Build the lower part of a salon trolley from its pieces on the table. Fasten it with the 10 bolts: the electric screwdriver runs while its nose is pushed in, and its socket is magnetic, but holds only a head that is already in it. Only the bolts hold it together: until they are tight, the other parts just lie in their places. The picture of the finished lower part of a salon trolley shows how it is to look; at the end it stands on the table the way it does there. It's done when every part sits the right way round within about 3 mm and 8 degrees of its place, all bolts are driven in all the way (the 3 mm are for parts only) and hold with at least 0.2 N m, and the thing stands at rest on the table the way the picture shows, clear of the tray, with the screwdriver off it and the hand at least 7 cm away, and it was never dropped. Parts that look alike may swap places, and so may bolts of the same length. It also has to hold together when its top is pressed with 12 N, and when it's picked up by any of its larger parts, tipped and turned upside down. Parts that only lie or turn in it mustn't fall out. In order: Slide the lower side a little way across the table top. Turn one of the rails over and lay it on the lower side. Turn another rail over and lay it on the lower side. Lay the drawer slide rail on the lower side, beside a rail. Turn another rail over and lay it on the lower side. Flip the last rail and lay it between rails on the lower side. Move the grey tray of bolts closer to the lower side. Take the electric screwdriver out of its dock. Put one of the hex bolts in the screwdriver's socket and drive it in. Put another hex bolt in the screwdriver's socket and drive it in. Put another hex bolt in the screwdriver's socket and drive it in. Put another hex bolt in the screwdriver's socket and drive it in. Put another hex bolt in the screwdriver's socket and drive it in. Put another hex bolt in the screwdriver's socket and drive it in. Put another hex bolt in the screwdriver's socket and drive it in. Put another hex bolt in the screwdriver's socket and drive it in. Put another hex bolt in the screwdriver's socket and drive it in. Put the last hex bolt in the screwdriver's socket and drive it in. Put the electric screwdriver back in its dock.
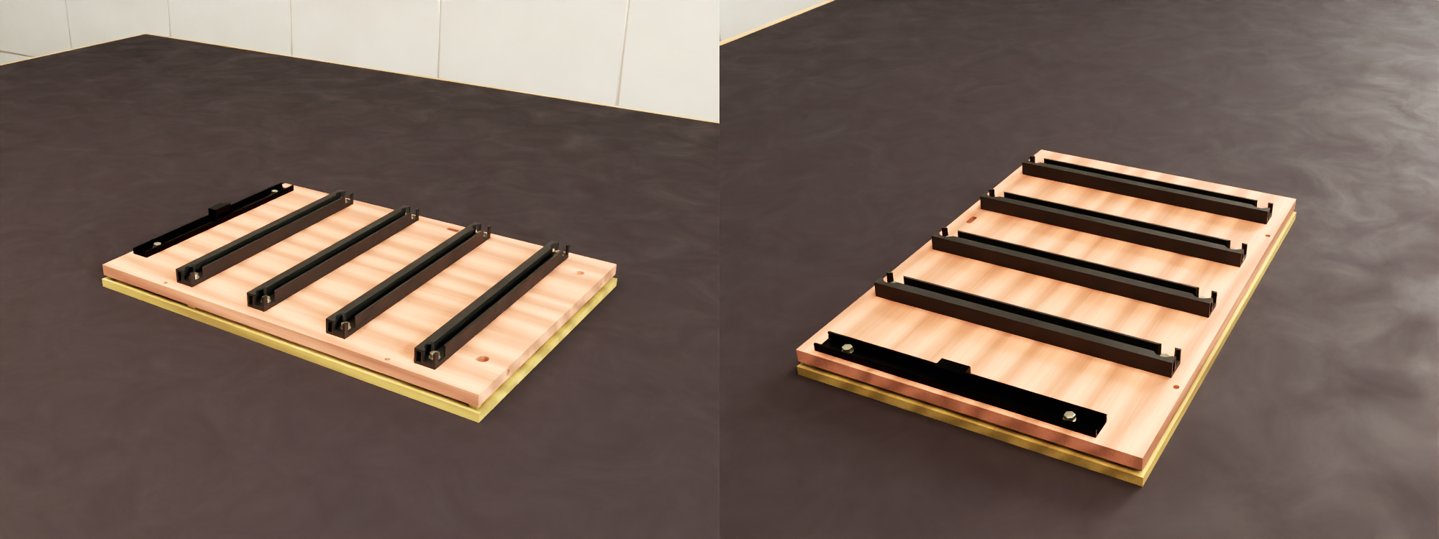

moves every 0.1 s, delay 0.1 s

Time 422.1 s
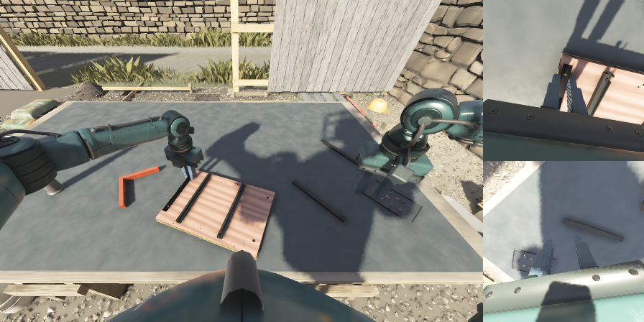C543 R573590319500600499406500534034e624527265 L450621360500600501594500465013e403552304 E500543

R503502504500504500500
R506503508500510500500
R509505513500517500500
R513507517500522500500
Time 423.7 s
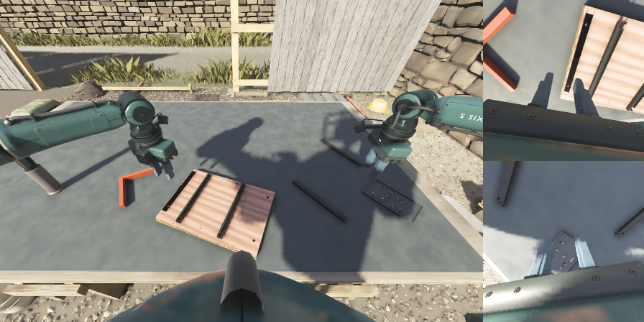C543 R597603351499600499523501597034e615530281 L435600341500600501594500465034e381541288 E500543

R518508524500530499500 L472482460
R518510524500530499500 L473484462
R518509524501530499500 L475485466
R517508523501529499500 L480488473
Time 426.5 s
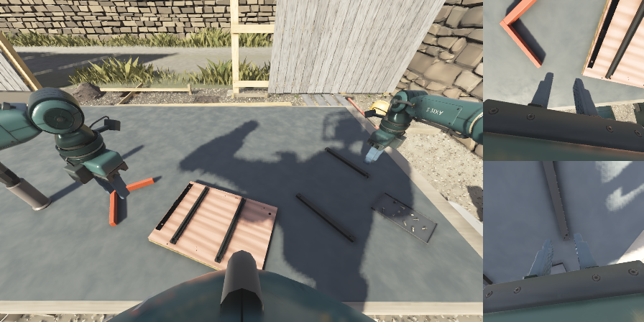C543 R610610369500600499585501553034e601538297 L420591320500600500594500465034e367539266 E500543

hold
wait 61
R500502500
R500506500
R500513500
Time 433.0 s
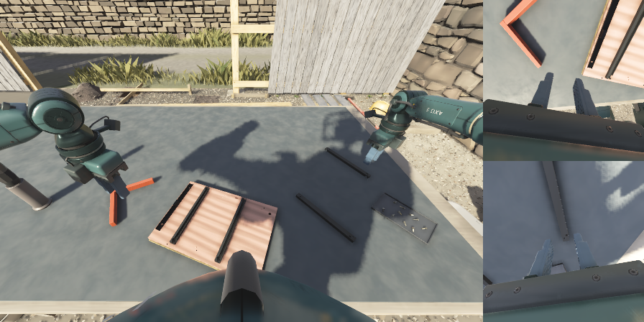C543 R610610369500600499585501553034e601538297 L420591320500600500594500465034e367539266 E500543

R500520500
R500525500500501500500
R499526500
R500521500
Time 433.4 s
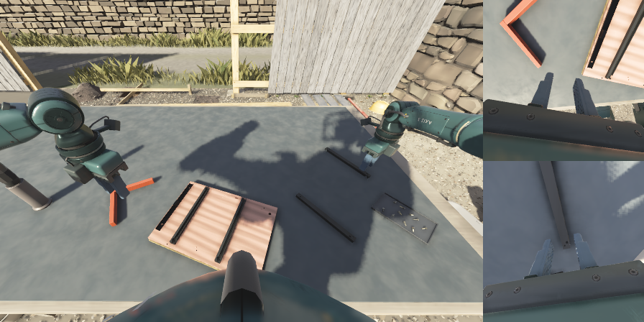C543 R610620369499600499585501552034e599544298 L420591320500600500594500465034e367539266 E500543

R500515501
R500509501
R500505500
hold
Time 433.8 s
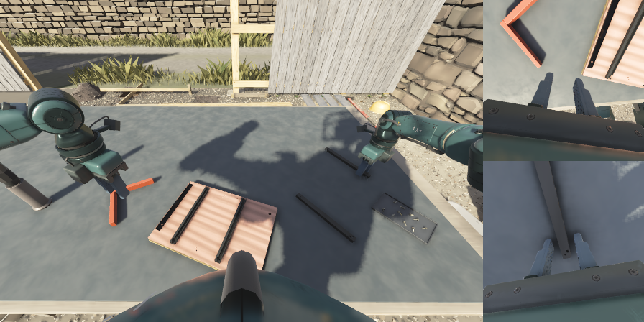C543 R610625369500600499585501552034e597547299 L420591320500600500594500465034e367539266 E500543

hold
R500500500500500499466
hold
hold
hold
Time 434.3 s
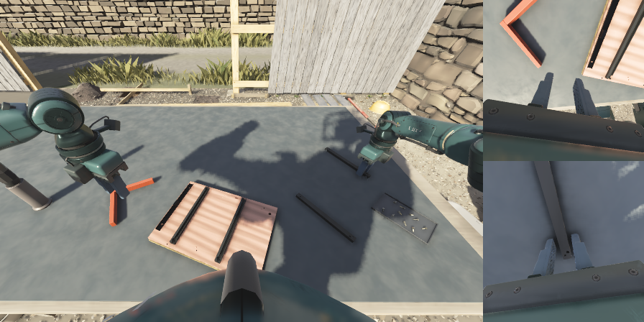C543 R610625369500600499585500552023e597547299 L420591320500600500594500465034e367539266 E500543

hold
hold
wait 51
R500497500 L502500501500499499500
R500493500 L506500502499497497500
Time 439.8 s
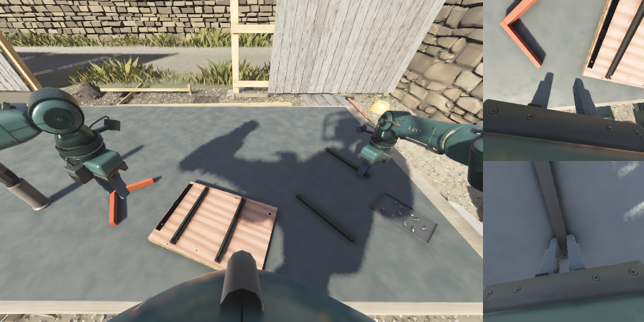C543 R610625369500600499585500552013e598547299 L420591320500600500594500465034e367539266 E500543

R499486499500501501500 L515499503498494492500
R497479498499501502500 L523498506498491488500
R490474495497503504500 L531496508497487484500
R480473491494506508500 L537496510495485481500
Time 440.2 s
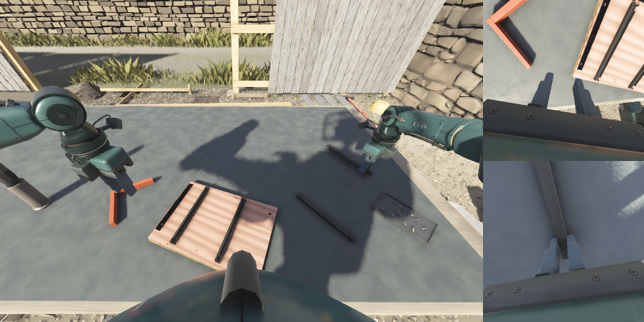C543 R610619369499600499586501552013e599543298 L426590321510599498596490472034e368539268 E500543

R469475486490510513500 L539495511493484479500
R460477482487514517500 L540495511492484478500
R453479479485515519500 L540494511492485479500
R450480478484516520500 L539494511491485479500e506506510
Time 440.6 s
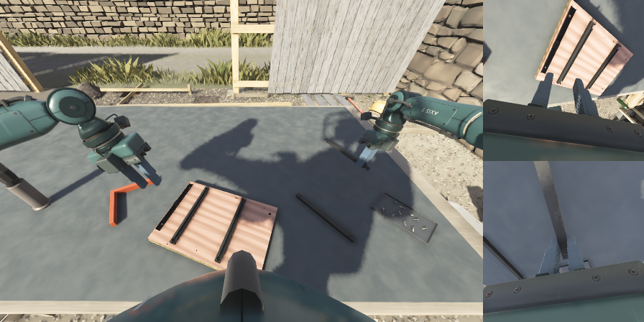C543 R596608363479597486590525535013e601539297 L444588326542590494591458499034e371542273 E500543

R449480478483516521500 L539493512489486479500
R449480479483516521500 L538494512488487479500
R449479479484516521500 L539494512487487479500
R449478480484517521500e514502488 L538493511486488480500
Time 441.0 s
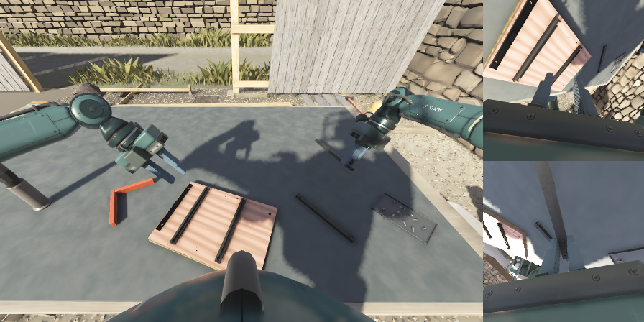C543 R577601355451584474585552510013e603540295 L458586330565575492575437521034e373545277 E500543

R450477481484517521500 L538492511485490480500
R449477482483517521500 L538492511485491480500
R450478482483517522500 L537492512484491480500
R452477482484516521500 L536491511483492480500
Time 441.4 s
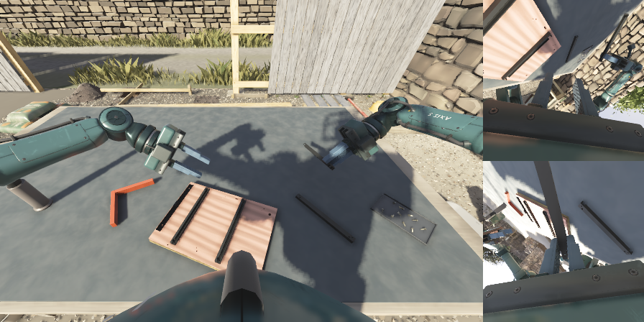C543 R556592347424559473565573477013e609542289 L474584335585551490550426546034e379553283 E500543

R452477483484516521500 L536492511483494480500
R451476484484517521500 L535493511484495481500e523534511
R451476484484517521500e512509483 L533494509486496484500e524536508
R453476484484517521500 L531495506489497487500
